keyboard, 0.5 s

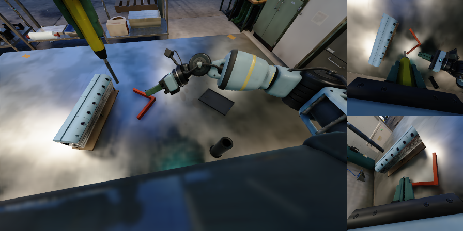R -95 340 311, -87 48 -13, 14 48 86, 2. L -197 127 310, 1 100 0, 99 -1 17, 30. Base. Camera 1213, 0 85 52, 100 0 0

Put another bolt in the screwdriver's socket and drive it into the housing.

R> a75 r22 s11 i25 q11 j20 x2 L> a1 x29
